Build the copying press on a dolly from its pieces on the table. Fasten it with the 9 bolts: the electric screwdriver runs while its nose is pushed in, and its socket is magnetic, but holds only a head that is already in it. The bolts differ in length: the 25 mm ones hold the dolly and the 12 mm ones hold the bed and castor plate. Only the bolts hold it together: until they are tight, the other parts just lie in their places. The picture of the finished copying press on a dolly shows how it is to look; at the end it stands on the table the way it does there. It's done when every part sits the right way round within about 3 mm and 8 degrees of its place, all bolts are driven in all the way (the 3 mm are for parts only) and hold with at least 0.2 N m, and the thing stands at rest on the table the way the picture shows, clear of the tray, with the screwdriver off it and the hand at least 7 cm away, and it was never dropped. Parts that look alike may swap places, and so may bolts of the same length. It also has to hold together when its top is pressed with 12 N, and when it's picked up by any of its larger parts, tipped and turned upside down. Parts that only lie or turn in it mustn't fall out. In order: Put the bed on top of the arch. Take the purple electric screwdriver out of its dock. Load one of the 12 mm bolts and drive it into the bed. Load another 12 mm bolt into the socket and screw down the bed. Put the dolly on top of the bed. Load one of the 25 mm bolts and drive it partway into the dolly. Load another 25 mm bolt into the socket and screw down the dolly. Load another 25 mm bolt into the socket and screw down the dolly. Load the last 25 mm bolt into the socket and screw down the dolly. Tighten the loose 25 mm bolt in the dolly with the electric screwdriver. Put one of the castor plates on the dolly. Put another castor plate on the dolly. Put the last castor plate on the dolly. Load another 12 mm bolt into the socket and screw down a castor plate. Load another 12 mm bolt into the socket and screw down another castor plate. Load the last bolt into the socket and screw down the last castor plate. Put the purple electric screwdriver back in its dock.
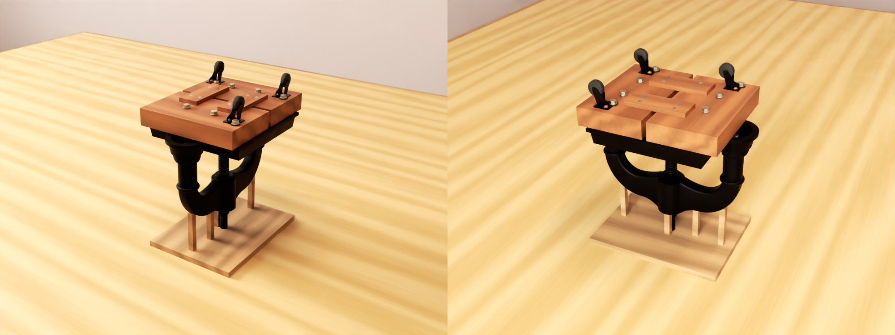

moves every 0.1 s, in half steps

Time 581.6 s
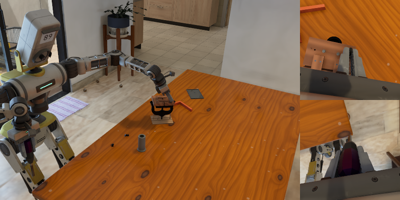C529 R387698487501600500445500417032e321659463 L545712635551586506513499401006e459662674

hold
hold
hold
Le500526500
Re500500500
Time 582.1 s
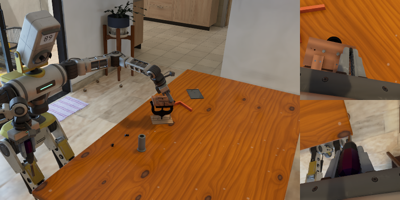C529 R387698487501600500445500417032e321660463 L546712635552585506513499401006e459663674

Le500512500
Re497490500
L498506501e500508500
hold
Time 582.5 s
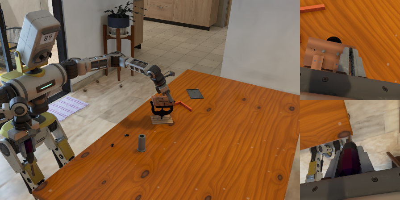C529 R387698487501600500445500417032e321660463 L546712635552585506513499401006e459664674

hold
hold
hold
hold
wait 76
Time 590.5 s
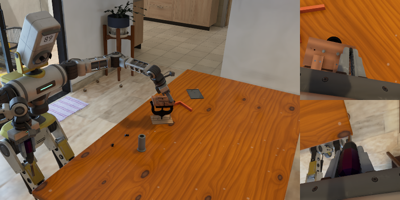C529 R387698487501600500445500417032e322661463 L545712635552585506513499401006e459665674

L498506501501500502514
L498504501501500502509
L500494500
L496486498
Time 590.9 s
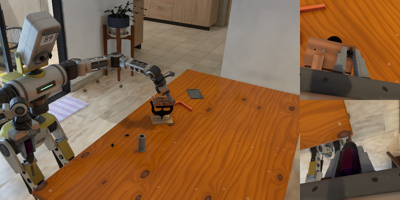C529 R387698487501600500445500417032e322661463 L545712635551586506513500401015e459665674

L492482496500502500500
L485476489500510497500
L477470475501522494500
L465470454498536491500
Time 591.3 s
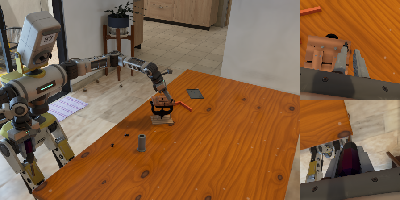C529 R387698487501600500445500417032e322661463 L541706631554584500501500400015e457664677

L455476436498550488500
L444490422499560486500
L434504414496566485507
L429516416494564487500
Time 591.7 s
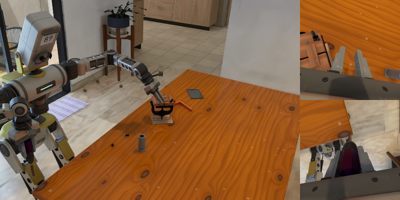C529 R387698487501600500445500417032e322661463 L528704614557578473457500410022e451665683

L424524420493562488500
L419534427491558489500
L417540437491554492500
L413542442489550493500
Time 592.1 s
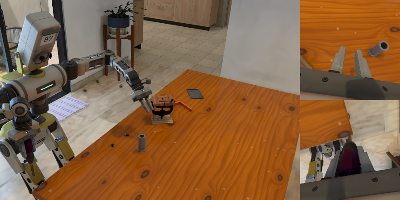C529 R387698487501600500445500417032e322661463 L511712599546571447424500435022e446666688

L410542444489548493500
L407544450491546495500
L406546455489546496500
L407548463490544498500
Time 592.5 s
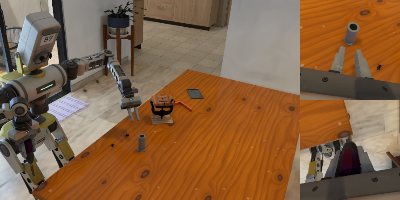C529 R387698487501600500445500417032e322661463 L491721588527565429407500464022e444667690

L406552468490542498500
L408556470490540498500
L412556474492536499500
L422554481493532498500
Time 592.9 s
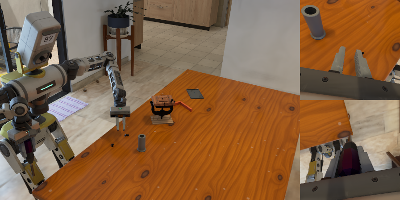C529 R388698487501600500445500417032e322661463 L471733582507560420400499491022e445669688

L436546485494526499500
L455534490496518501500
L472522494497512500500
hold
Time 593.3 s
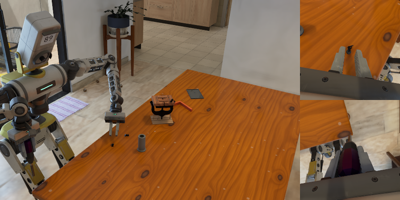C529 R387698487501600500445500417032e322661463 L463740580497557418400500503022e447673686

L497502500
L500500500500502500500
hold
hold
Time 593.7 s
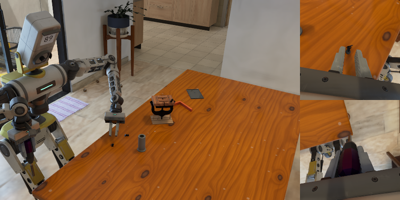C529 R387698487501600500445500417032e322661463 L463740580496557418400500504022e447673686

hold
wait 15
L500504497
L500512490
L499524483
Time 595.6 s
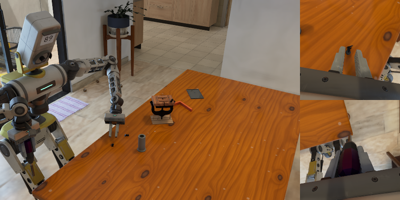C529 R387698487501600500445500417032e322661463 L463741579496557418400500505022e448674685

L499532477
L499532477
L500526482
L500520487
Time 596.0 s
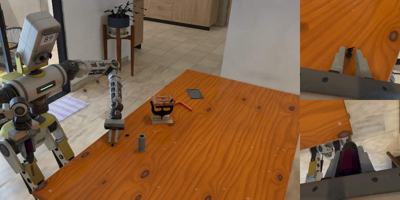C529 R387698487501600500445500417032e322661463 L463748574496557418400500505022e452678681

L499514496
L499508498500500500478
hold
hold
hold
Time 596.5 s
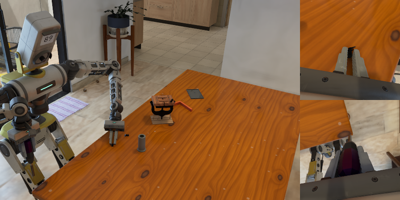C529 R387698487501600500445500417032e322661463 L462749574496557418400500504012e453680680

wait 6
L500502500
hold
hold
Le494510502
hold
hold
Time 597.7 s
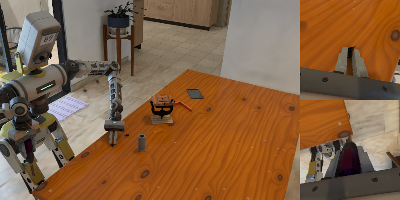C529 R387698487501600500445500417032e322661463 L462749574496557418400500504012e452681680

hold
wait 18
L500498500
L500492500
L491482495503504503500
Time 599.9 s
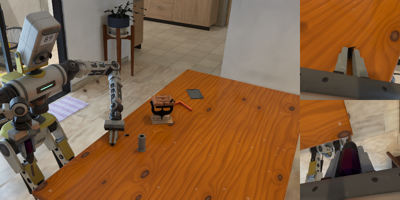C529 R388698487501600500445500417032e322661463 L462748574496557418400499505012e452680680

L478476489507510505500
L461474481516520510500
L440474474526532515500
L425482479538544515500
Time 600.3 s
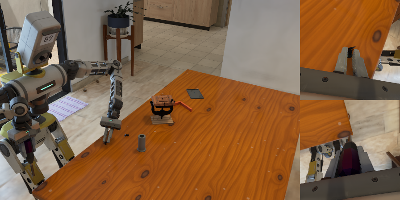C529 R387698487501600500445500417032e322661463 L452743570476567430403489522012e456678676

L422492487551550512500
L433500501562552503500
L456506516567550494500e559482379
L485508526569544480500
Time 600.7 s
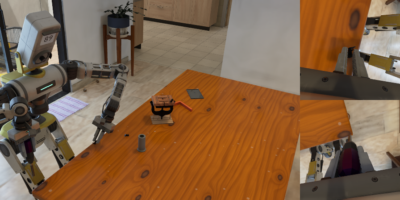C529 R388698487501600500445500417032e322661463 L440743571459589480416472547012e468677655

L510506528569538467500
L534504526567532455500
L554500518562528446500
L564498509556522439500
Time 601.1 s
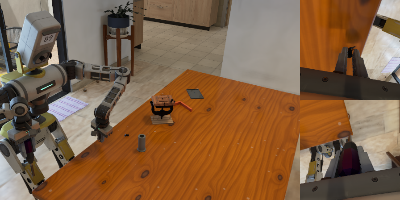C529 R388698487501600500445500417032e322661463 L448744575494595531419477553012e473670627

L571498501549518434500e484472373
L563502495538514440500
L551508489527508451500
L532514492517504468500
